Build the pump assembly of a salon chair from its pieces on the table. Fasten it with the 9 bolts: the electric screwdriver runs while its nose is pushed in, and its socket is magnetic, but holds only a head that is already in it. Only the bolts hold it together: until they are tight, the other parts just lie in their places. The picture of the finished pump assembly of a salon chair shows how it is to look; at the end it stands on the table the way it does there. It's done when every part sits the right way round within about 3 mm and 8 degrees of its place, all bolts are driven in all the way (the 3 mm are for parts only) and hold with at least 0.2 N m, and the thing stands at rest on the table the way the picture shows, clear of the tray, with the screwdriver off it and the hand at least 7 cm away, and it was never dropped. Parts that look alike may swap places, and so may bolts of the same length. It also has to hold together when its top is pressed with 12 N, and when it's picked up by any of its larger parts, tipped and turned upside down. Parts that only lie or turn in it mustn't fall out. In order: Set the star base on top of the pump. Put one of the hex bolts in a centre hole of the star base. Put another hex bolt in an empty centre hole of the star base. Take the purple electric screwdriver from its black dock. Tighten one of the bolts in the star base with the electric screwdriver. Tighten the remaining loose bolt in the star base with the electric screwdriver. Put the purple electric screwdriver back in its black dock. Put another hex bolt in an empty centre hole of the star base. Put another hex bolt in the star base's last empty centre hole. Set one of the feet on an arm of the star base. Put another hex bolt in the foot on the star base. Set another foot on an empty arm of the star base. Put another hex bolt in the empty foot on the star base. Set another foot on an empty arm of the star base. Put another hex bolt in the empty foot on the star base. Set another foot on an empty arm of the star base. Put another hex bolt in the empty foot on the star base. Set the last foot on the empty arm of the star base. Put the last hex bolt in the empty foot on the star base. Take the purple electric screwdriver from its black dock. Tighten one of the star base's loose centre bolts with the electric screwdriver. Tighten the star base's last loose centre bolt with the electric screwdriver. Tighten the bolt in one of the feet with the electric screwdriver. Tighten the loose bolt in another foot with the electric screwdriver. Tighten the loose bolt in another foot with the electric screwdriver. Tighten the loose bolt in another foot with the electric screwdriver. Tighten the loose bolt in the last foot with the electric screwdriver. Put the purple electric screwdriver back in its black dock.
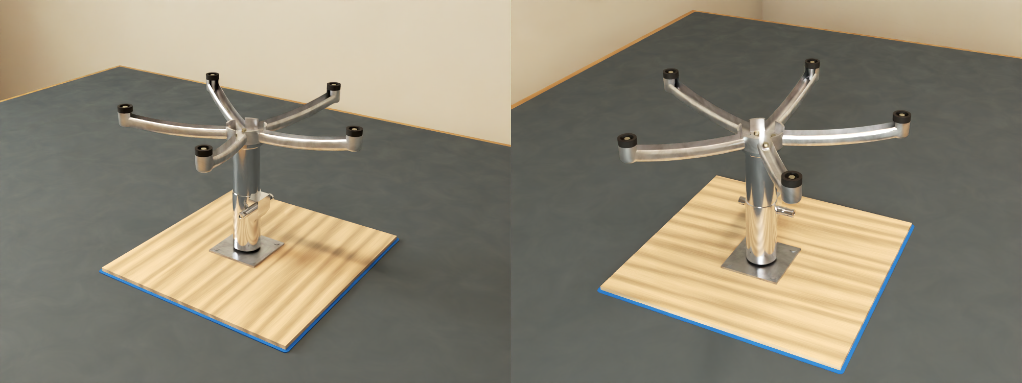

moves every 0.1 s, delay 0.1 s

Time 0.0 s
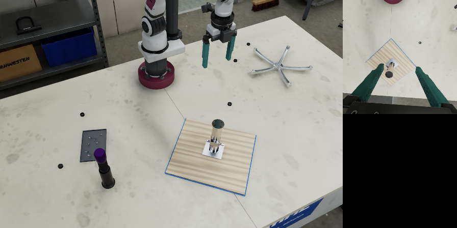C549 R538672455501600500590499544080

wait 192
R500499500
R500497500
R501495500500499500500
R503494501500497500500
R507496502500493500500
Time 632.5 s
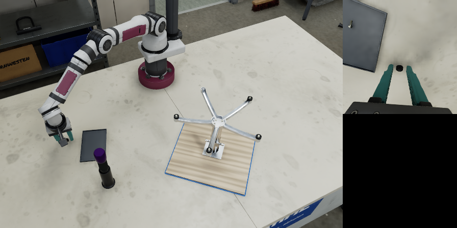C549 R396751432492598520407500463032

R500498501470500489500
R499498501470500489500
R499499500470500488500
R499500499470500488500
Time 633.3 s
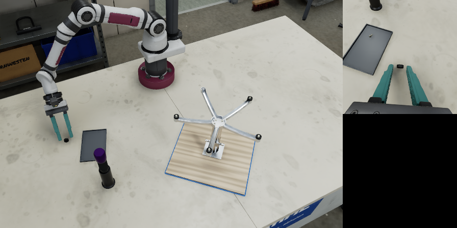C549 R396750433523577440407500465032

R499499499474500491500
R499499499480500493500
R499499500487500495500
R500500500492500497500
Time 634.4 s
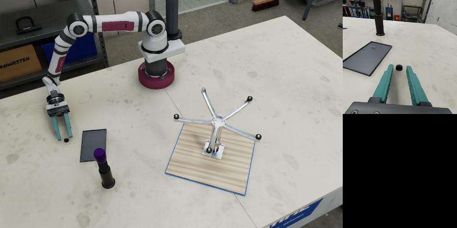C549 R395750433532541414406499465032

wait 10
R501501499
R501502498
R501502498
R501502498
R501502498
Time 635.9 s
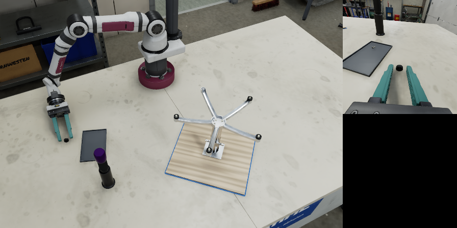C549 R396750433532541414406499465032

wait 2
R500500500
hold
R501501499
R501501499499500500467
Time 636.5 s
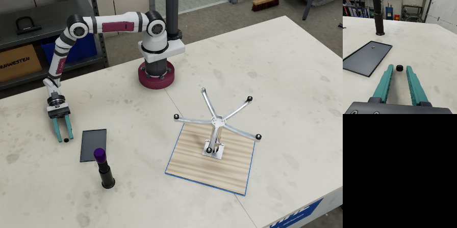C549 R396751432532541414406499465032

hold
hold
hold
hold
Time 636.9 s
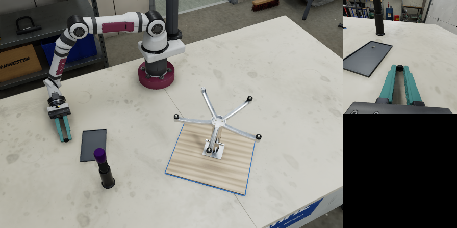C549 R396751432532540414406499465018

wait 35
R500499500
R500497500
R501494500501500500500
R505491501501499501500
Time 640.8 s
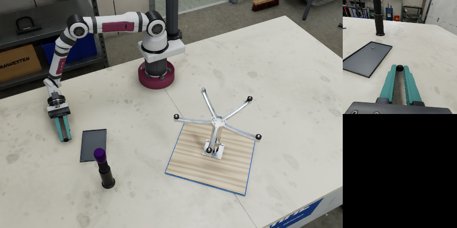C549 R396750432532540414406499465017

R511487502502497504500
R521484503504494507500
R531483505505492509500
R541483507507489512500
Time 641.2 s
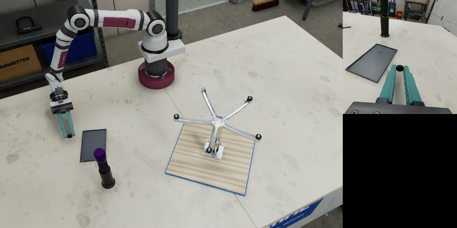C549 R403745433532547418408493460017

R547483508508487514500
R548484509508487515500
R547484509508487515500
R548483509509486515500
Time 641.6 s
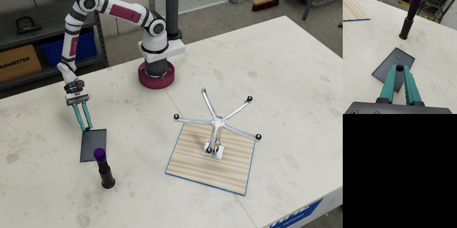C549 R422737437532562429419479445017

R548483509509486514500
R547483510509487514500
R547483510509487515500
R547483510508487515500
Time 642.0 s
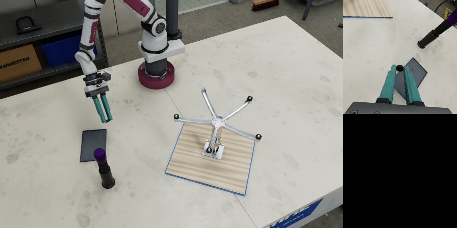C549 R441730441528578444436471429017

R548484509508487514500
R549484509509487514500
R548483509509488514500
R546482508508488514500
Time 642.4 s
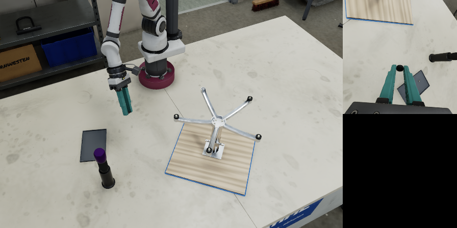C549 R461723444517589458456469416017

R545481508508487513500
R544480508508488513500
R543479508509488514500
R543480507509488515500
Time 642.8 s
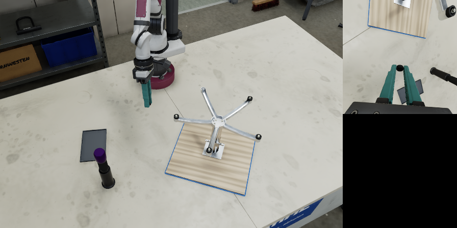C549 R481715448504595470478472407017

R543480507508488515500
R544481507508488514500
R544482507509488514500
R544483507509488514500
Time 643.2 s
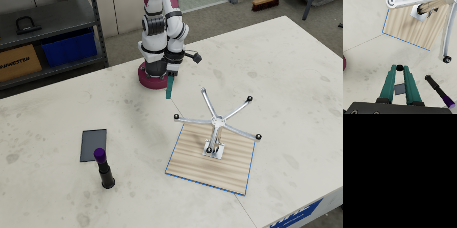C549 R499706451485597481501481402017

R543483507509489514500
R542486506508490513500
R538490505507491511500
R530496504505493508500
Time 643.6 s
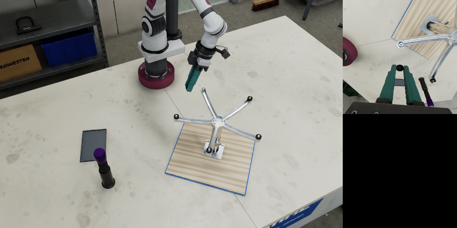C549 R517700454468594489519495402017

R521501503503496505500
R512504502
R506504500
R503503500500499500500
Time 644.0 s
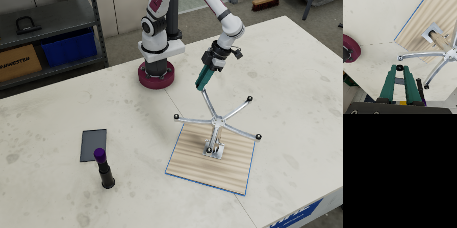C549 R525700455462592490524500403017

R501501501
R500500501500500500500
hold
hold
hold
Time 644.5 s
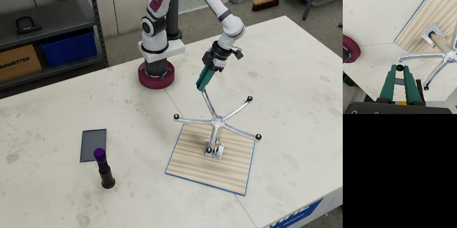C549 R525701455462592490525500403017

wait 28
R501500500
R502501501
R504502501
R506502501
R507502502
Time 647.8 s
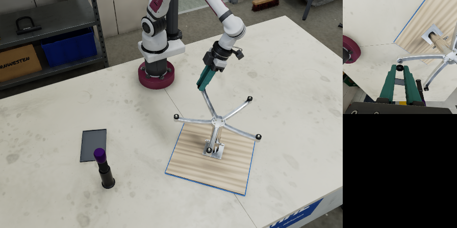C549 R526701456462592490525500403017

R506503502
R505503502
R503503501
R502503500
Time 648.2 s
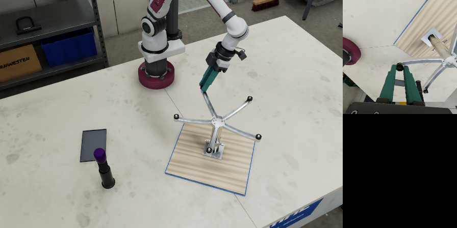C549 R528702456462592490525500403017

R501503500
hold
hold
hold
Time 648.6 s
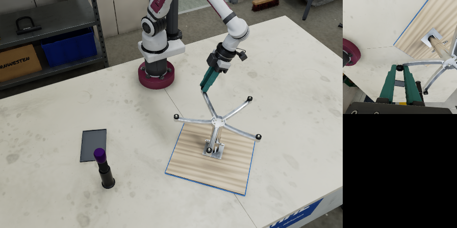C549 R529703456462592490525500403017

R500501500
hold
hold
hold
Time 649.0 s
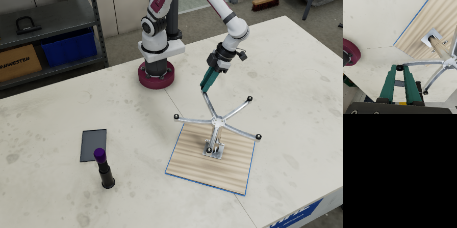C549 R529703456462592490525500403017

hold
hold
hold
hold
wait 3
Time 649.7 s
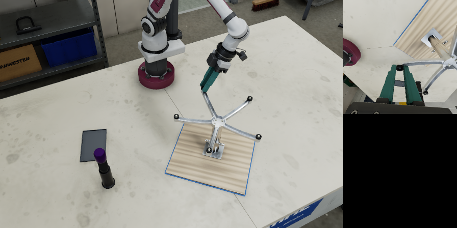C549 R529703456462592490525500403017

hold
hold
hold
hold
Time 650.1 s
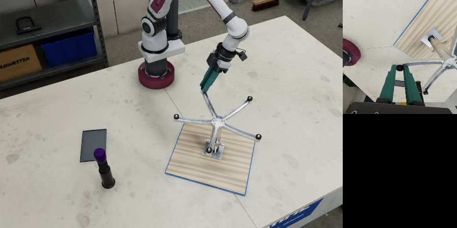C549 R529703456462592490525500403017

hold
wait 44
R500501500500500500514
R500501500500500500509
hold
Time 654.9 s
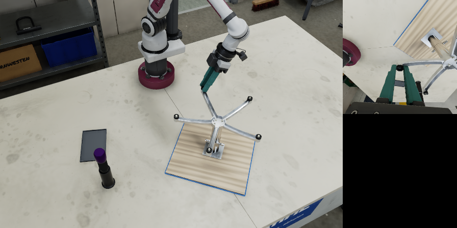C549 R529703456462592490525500403017

hold
hold
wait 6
R499499500
R499497500
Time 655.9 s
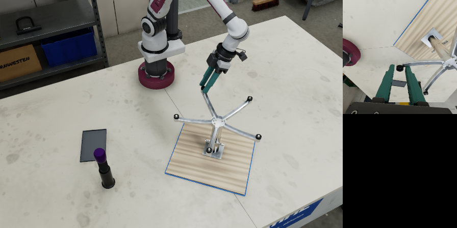C549 R529703456462592490525500403026

R498493499
R496489498500499499500
R489489496501497499500
R482491493501494499500
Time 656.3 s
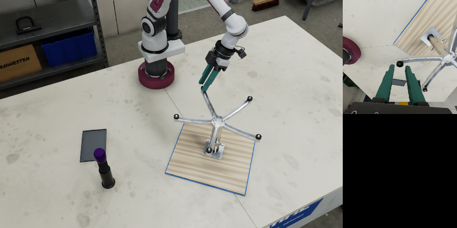C549 R527700456463592490526500403026

R473496490502490498500
R466503488503487498500
R461509486504485498500
R458513486504484498491
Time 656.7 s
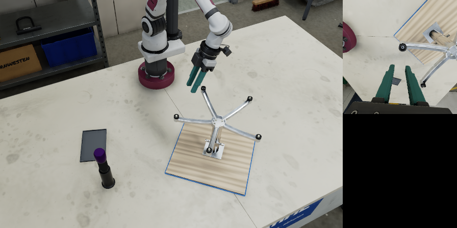C549 R515699451468594488541502409026

R457515486504484497500
R457516486504484497500
R457517486504484498500
R457517486504484498500
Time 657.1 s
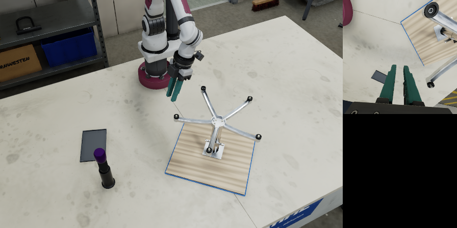C549 R497706445476596487561505421017

R457517486504484498500
R456518487503484498500
R456519487503484498500
R456519486504484498500
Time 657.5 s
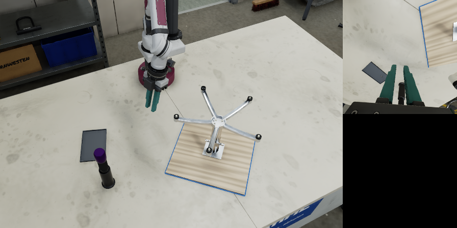C549 R479713439484598488578505438017

R457520486504484498500
R457522487503484498500
R458521488503484498500
R458520488503484498500
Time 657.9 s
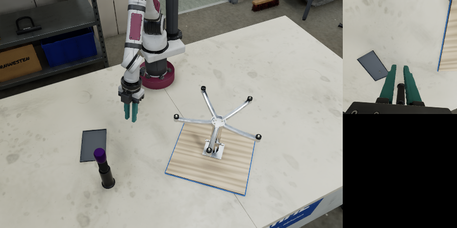C549 R460722434491599491591504458017

R459520487504485498500
R459522486504485498500
R459523487503485498500
R461525488503485498500
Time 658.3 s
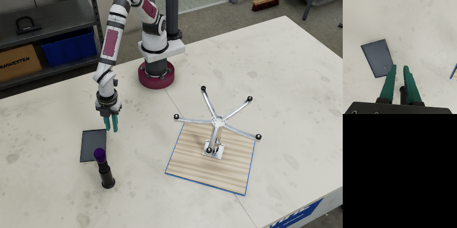C549 R443731428497600496598502480017

R466526489503487499500
R473527491502490499500
R482526494501493500500
R489523497500496500500
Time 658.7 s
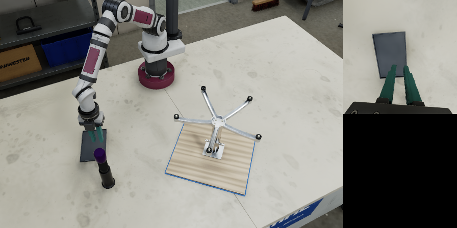C549 R430742424501600500600499497017

R495517498
R498510498
hold
R500501499
